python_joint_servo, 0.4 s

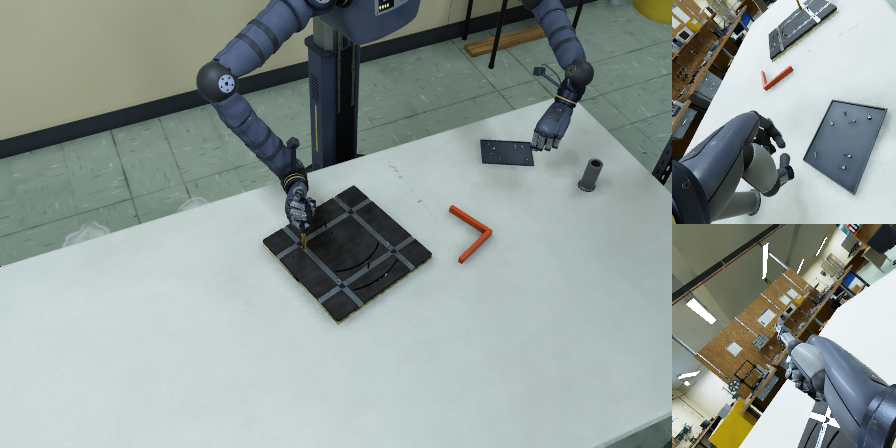R joints 35 77 -100 101 119 91 54, 443 -495 191, 97 21 12, 18 -96 19, 0, tips 66 95 80, 22 33 64, 6 30 58, -11 26 53, -28 40 72. L joints 51 42 -64 77 -86 58 122, 556 189 73, 0 0 -100, -22 98 0, 1, tips 17 -35 107, 18 -59 108, 6 -44 74, -10 -40 66, -21 -39 59. Torso joints 739. Base. Camera 1246 -1119 1369, -49 41 -77, 64 77 0
right.servo_j([0.607, 1.343, -1.754, 1.757, 2.076, 1.591, 0.944])
right.gripper.move(0.000)
right.move_thumb(0.066, 0.095, 0.080)
right.move_index(0.022, 0.033, 0.064)
right.move_middle(0.006, 0.030, 0.058)
right.move_ring(-0.011, 0.026, 0.053)
right.move_little(-0.028, 0.040, 0.072)
left.servo_j([0.888, 0.734, -1.124, 1.341, -1.493, 1.013, 2.123])
left.gripper.move(0.001)
left.move_thumb(0.017, -0.035, 0.107)
left.move_index(0.018, -0.059, 0.108)
left.move_middle(0.006, -0.044, 0.074)
left.move_ring(-0.010, -0.040, 0.066)
left.move_little(-0.021, -0.039, 0.059)
torso.move(0.739)
base.move(0.000, 0.000, 0.000)

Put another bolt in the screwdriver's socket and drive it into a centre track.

right.servo_j([0.599, 1.323, -1.754, 1.737, 2.080, 1.605, 0.958])
right.move_thumb(0.064, 0.096, 0.080)
right.move_index(0.021, 0.034, 0.062)
right.move_middle(0.005, 0.032, 0.059)
right.move_ring(-0.011, 0.028, 0.051)
right.move_little(-0.028, 0.040, 0.069)
left.servo_j([0.890, 0.731, -1.125, 1.338, -1.494, 1.015, 2.125])
left.move_ring(-0.010, -0.041, 0.066)
